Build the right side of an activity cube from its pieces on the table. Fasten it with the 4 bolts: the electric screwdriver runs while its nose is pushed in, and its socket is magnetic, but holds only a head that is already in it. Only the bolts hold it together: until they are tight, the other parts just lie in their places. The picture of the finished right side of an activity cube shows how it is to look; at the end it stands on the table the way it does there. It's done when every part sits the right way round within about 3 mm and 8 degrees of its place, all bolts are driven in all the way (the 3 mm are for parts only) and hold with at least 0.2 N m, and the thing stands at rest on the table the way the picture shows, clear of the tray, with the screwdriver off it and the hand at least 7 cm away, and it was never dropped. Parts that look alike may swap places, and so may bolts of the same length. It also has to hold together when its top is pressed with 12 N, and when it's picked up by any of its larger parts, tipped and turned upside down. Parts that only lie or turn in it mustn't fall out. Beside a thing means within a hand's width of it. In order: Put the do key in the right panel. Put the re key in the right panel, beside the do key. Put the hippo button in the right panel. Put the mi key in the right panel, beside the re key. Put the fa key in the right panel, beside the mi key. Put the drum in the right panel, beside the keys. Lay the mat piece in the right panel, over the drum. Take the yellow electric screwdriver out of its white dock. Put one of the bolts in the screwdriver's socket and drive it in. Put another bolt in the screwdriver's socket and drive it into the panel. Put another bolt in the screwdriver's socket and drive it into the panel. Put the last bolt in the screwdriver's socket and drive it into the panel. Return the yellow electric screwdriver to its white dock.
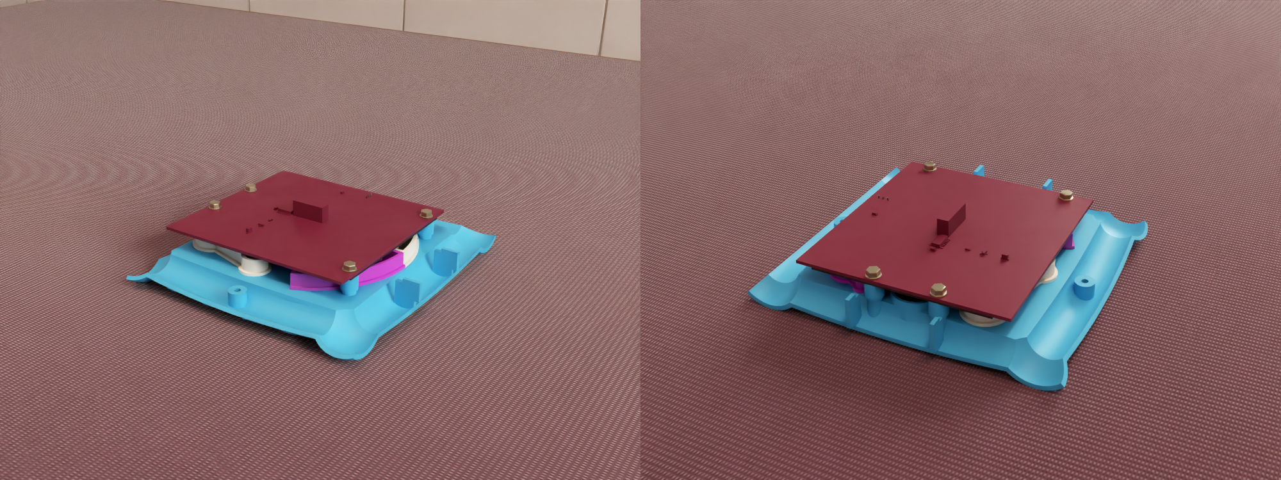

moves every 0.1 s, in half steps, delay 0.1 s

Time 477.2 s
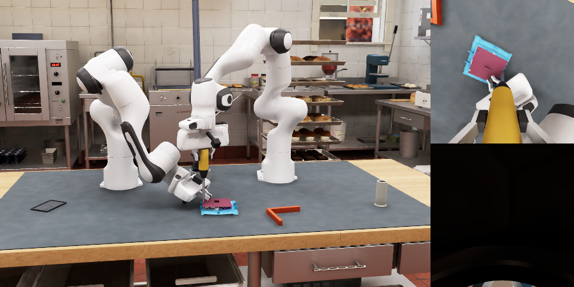C512 R491651684584543468536500593000e394529686 L485610672500600499413500451037e550502754

hold
hold
hold
hold
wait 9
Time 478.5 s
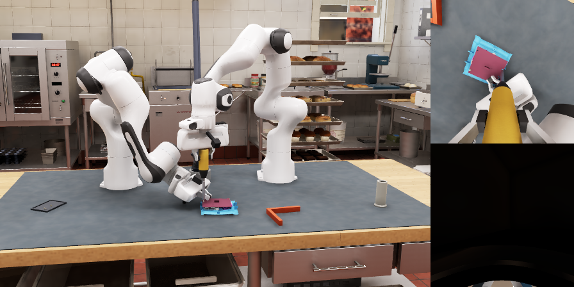C512 R491651684584543468536500593000e394529686 L485610672500600499413500451037e550502754

hold
hold
hold
hold
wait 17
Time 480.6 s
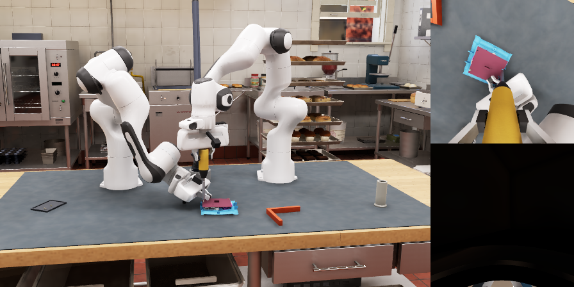C512 R491651684584543468536500593000e394529686 L485610672500600499413500451037e550502754

hold
hold
hold
hold
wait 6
